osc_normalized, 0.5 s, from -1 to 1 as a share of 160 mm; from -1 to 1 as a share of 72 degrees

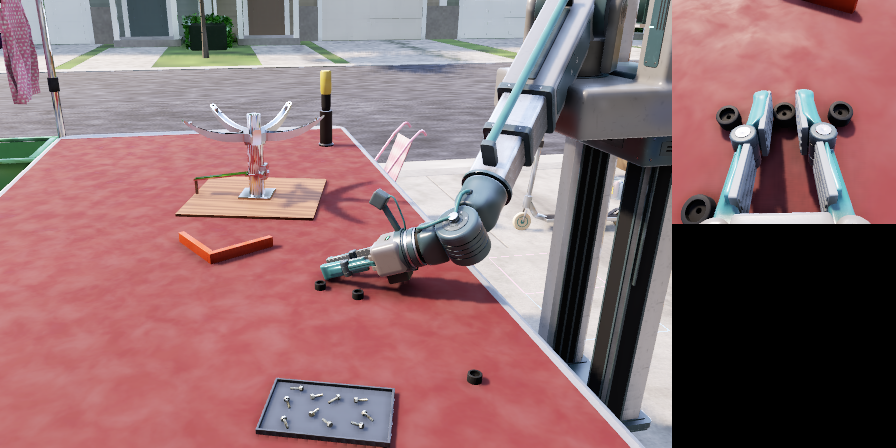R 603 264 19, 80 -47 -38, -51 -86 -1, 18. Base. Camera 783 1169 456, -19 -91 -36, -98 20 0

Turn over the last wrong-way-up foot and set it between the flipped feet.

[0.000, 0.000, 0.015, 0.000, 0.000, 0.000, 0.73, 0.000, 0.000, 0.000]
